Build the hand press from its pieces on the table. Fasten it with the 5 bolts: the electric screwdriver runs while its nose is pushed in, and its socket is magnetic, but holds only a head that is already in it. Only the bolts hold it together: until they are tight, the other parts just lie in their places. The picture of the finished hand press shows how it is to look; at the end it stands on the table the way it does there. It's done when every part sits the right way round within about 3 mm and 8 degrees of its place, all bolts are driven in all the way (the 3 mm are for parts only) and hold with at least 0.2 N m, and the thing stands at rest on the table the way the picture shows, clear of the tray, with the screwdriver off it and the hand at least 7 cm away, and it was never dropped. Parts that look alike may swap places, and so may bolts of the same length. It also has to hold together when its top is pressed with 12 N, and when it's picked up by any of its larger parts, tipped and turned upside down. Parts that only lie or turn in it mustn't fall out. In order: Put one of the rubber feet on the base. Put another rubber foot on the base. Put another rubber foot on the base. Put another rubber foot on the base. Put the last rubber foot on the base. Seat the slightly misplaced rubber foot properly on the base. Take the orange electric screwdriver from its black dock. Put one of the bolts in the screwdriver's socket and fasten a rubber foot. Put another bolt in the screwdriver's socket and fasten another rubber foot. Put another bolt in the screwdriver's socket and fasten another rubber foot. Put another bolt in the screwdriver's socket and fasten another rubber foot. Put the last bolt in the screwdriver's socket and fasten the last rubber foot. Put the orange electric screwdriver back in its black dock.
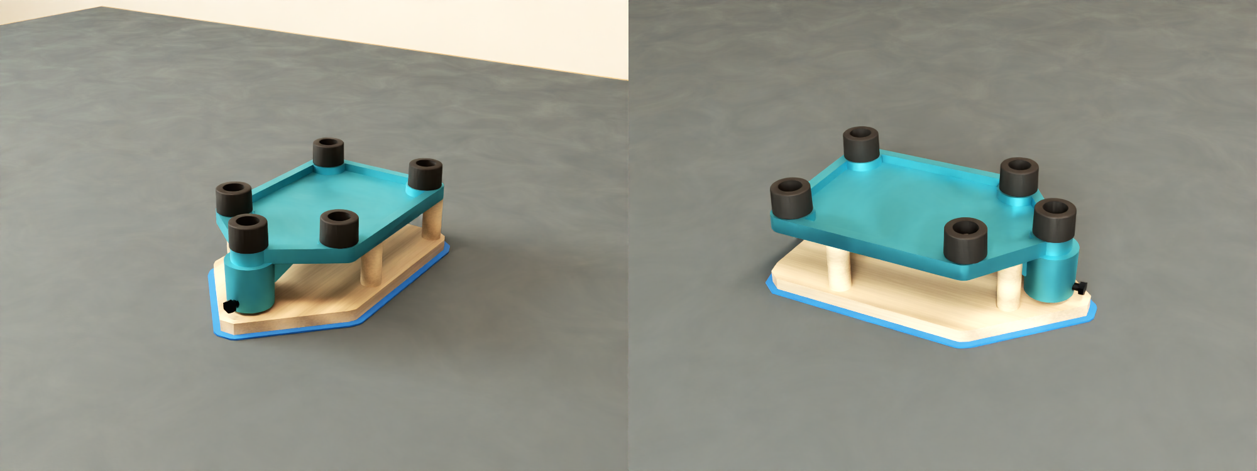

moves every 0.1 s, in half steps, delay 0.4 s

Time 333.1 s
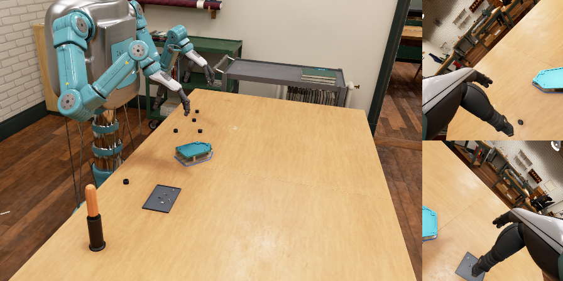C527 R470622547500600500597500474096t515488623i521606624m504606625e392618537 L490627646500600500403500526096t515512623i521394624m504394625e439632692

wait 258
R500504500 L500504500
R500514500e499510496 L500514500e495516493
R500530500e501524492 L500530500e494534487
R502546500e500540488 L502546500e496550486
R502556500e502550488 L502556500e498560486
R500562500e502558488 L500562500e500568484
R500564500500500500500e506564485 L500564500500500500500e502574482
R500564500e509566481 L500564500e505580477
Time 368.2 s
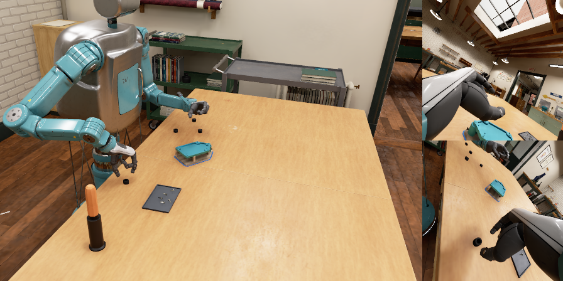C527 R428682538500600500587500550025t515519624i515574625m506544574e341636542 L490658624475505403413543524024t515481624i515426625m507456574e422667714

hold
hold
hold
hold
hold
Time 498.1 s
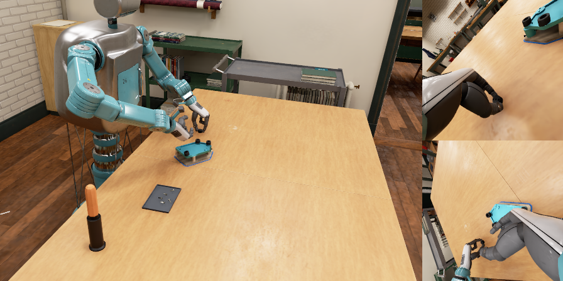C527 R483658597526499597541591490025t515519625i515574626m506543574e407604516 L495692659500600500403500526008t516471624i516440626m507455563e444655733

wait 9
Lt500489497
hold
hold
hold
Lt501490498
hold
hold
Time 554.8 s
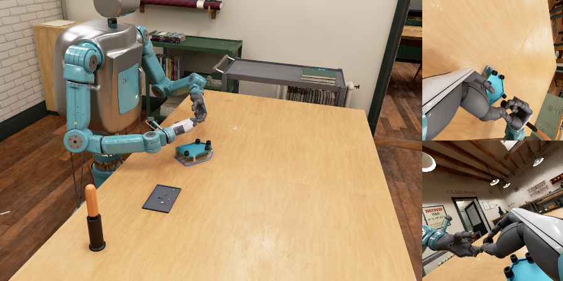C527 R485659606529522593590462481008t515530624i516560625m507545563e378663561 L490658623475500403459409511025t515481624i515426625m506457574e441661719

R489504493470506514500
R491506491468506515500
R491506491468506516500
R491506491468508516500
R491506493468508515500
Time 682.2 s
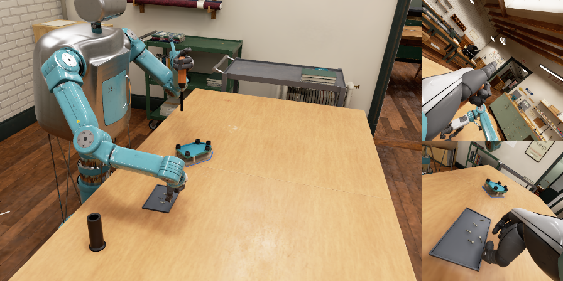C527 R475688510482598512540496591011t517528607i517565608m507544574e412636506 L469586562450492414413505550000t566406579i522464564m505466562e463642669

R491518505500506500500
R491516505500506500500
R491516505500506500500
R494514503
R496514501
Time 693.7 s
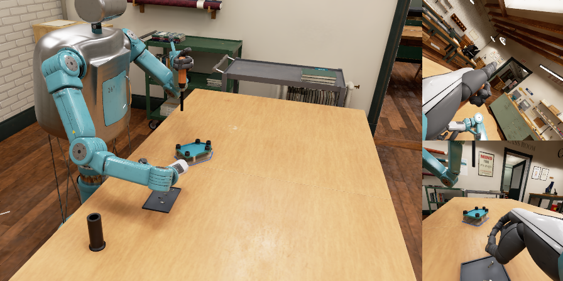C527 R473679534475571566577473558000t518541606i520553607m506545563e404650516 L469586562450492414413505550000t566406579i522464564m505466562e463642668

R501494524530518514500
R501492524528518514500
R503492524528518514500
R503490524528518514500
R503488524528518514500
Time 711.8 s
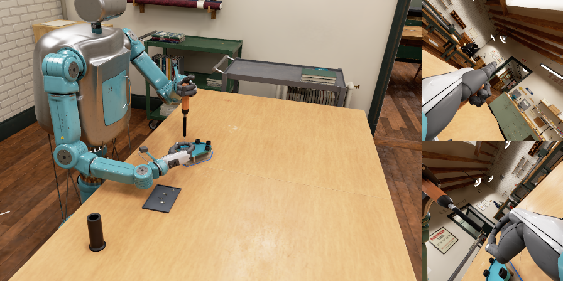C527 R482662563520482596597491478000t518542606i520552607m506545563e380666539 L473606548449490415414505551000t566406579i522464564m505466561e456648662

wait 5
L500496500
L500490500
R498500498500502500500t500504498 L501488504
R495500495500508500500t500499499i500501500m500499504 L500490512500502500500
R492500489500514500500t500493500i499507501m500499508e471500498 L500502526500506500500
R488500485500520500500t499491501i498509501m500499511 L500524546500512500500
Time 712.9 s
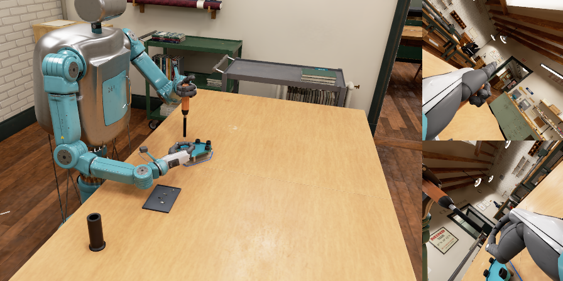C527 R482662563520482596597490478000t518542606i520552607m506545563e380666539 L473606548449490415414505551000t566406579i522464564m505466561e456648662

R486500484500524500500e456502506 L502542560500516500500
R485500482500526500500m500499503e455500510 L505548566500516500500
R485500482500526500500m500500501e457500514 L504548560500514500500
R487500482500524500500 L501544548500512500500
R490500487500520500500e471500512 L499538534500508500500
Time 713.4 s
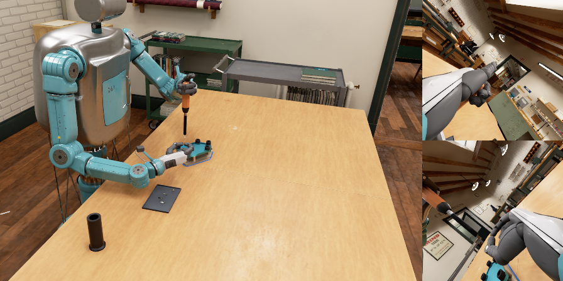C527 R481662560531482593594490467001t518535606i518559608m506544572e373666540 L472608555444489418417505556000t566406579i522464564m505466561e460645674

R493500491500514500500 L500536518
R495500495502508500500e488498502 L501536506
R497500496 L498530500500502500500
L500522500
L500516500
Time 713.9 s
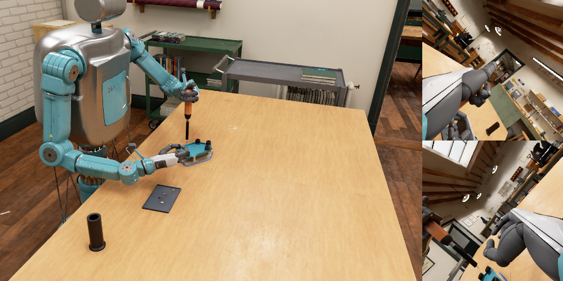C527 R478662556550482585585490448004t517533607i518561608m506544574e364666543 L473620568437488423423504563000t566406579i522464564m505466561e455649683

L500510500
L500504500
hold
hold
hold
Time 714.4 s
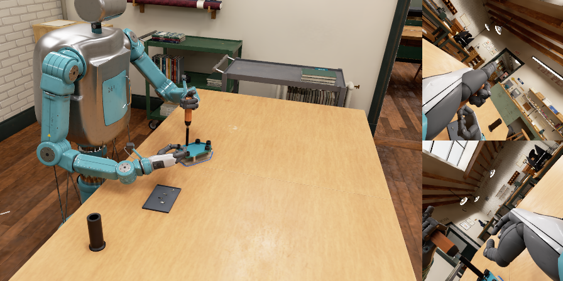C527 R478662555552481584584491446004t517533607i518561608m506544574e364666543 L473626569436488424423504564000t566406579i522464564m505466561e451652682

hold
hold
hold
hold
hold
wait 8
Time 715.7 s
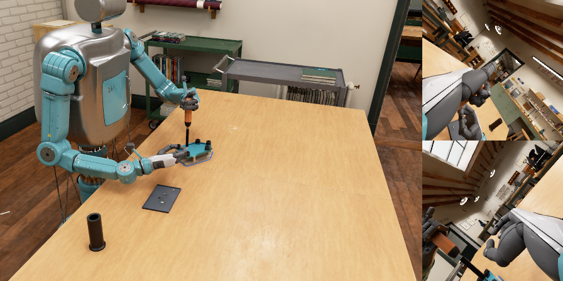C527 R478662555552481584584491446004t517533607i518561608m506544574e364666543 L473626569436488424423504564000t566406579i522464564m505466561e451652682

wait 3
L500500500
L500502500
L502506500
L502508498
L502510498
L502510498
L502510500
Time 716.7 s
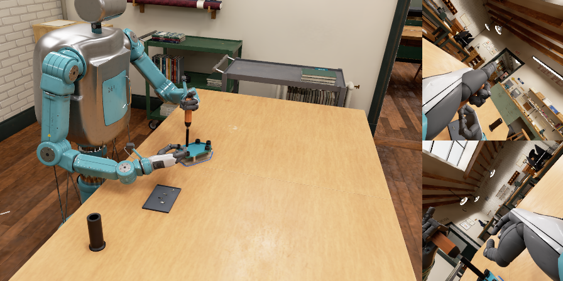C527 R478662555552481584584491446004t517533607i518561608m506544574e364666543 L473627569436488424423504564000t566406579i522464564m505466561e450653681

L500508500
L500506500
L500504500
hold
hold
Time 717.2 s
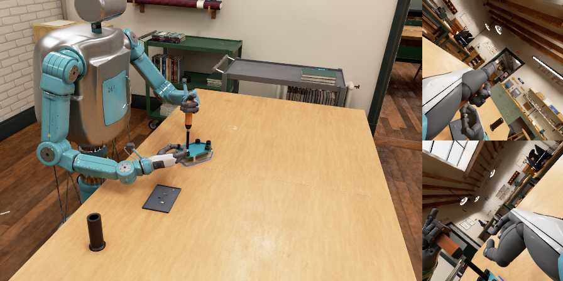C527 R478662555552481584584491446004t517533607i518561608m506544574e364666543 L473629568436488424423504564000t566406579i522464564m505466561e449654680

hold
hold
hold
hold
hold
hold
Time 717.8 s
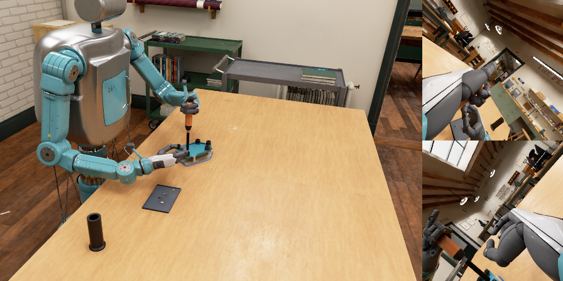C527 R478662555552481584584491446004t517533607i518561608m506544574e364666543 L473630568436488424423504564000t566406579i522464564m505466561e448654680

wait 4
L500500500
L500502500
L500504500
L498504500
L498504500
hold
L500502500
L500504500
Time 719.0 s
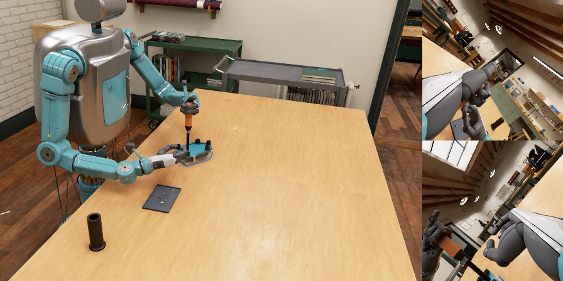C527 R478662555552481584584491446004t517533607i518561608m506544574e364666543 L473631568436488424423504564000t566406579i522464564m505466561e448654680

L500504500
L500504500
hold
hold
hold
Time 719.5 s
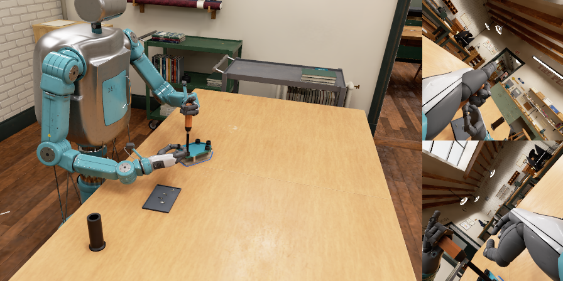C527 R478662555552481584584491446004t517533607i518561608m506544574e364666543 L473632568436488424423505564000t566406579i522464564m505466561e448655680

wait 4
Le468522474
hold
R500500500
hold
hold
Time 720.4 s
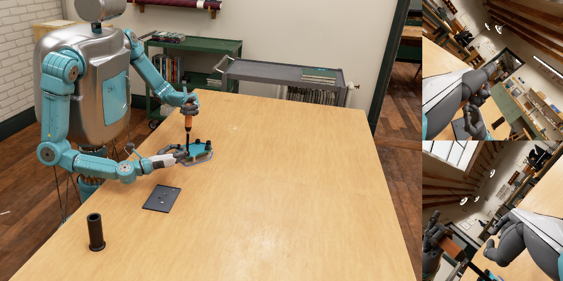C527 R478662555552481584584491446004t517533607i518561608m506544574e364666543 L473632568436489424423505564000t566406579i522464564m505466561e448654680

hold
hold
hold
hold
hold
hold
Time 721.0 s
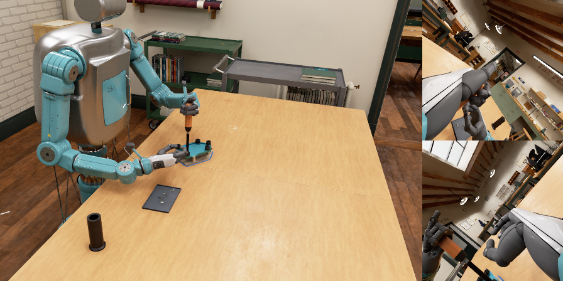C527 R478662555552481584584491446004t517533607i518561608m506544574e364666543 L473632568436489424423504564000t566406579i522464564m505466561e444657677

L500500500
L500498498
hold
L500496498
L500494500
L498492500
L498492500
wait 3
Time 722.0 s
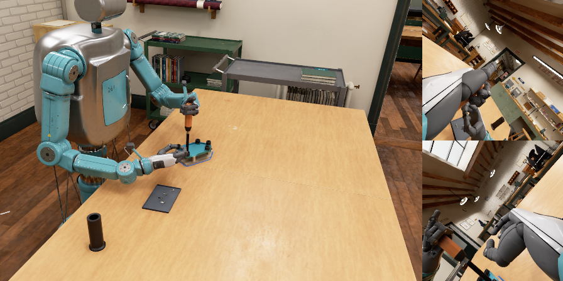C527 R478662555552481584584491446004t517533607i518561608m506544574e364666543 L473631568436488424423504564000t566406579i522464564m505466561e444657677

hold
hold
hold
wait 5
L500500500
L502502500
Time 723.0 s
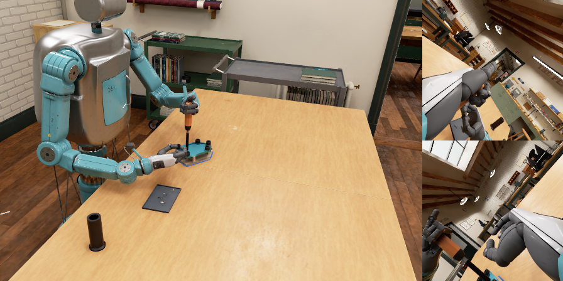C527 R478662555552481584584491446004t517533607i518561608m506544574e364666543 L473630568436488424423504564000t566406579i522464564m505466561e444657677

hold
L500504500
L500504500
L502504502
L502502502
L500504500
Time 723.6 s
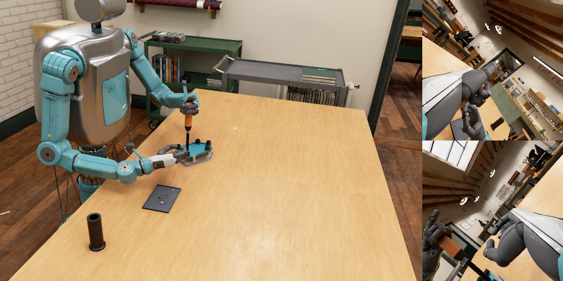C527 R478662555552481584584491446004t517533607i518561608m506544574e364666543 L473631568436488424423504564000t566406579i522464564m505466561e444657677

L500504500
hold
L502502502
L502504502
hold
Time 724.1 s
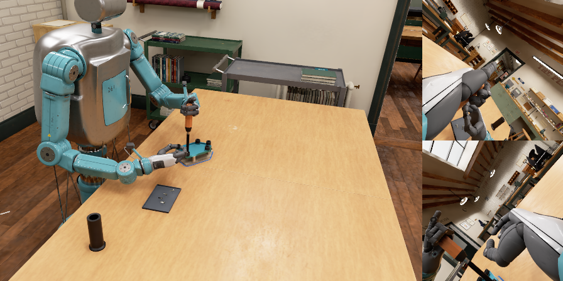C527 R478662555552481584584491446004t517533607i518561608m506544574e364666543 L473632568436488424423504564000t566406579i522464564m505466561e444657677

L500502500
hold
hold
hold
Le483512482
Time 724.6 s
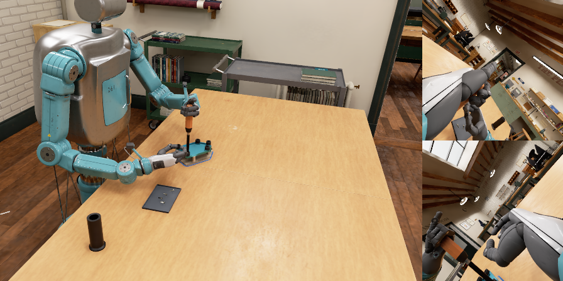C527 R478662555552481584584491446004t517533607i518561608m506544574e364666543 L474633568436488424423504564000t566406579i522464564m505466561e443658676

hold
hold
hold
hold
hold
hold
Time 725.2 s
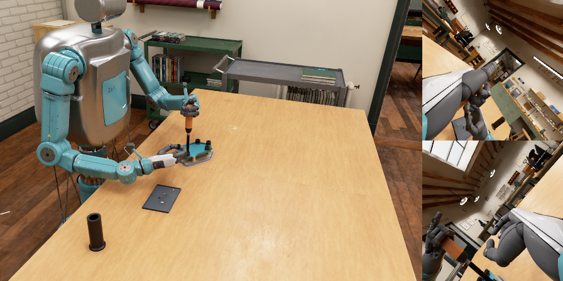C527 R478662555552481584584491446004t517533607i518561608m506544574e364666543 L474633568436488424423504564000t566406579i522464564m505466561e441659674

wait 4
L500500500
L500504500
L498508500
L498512500
L500514500
hold
hold
hold
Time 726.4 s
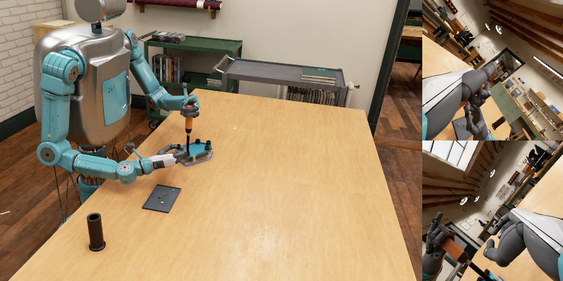C527 R478662555552481584584491446004t517533607i518561608m506544574e364666543 L473634568436488424423505564000t566406579i522464564m505466561e441659674

L500508500
hold
hold
hold
L500508500
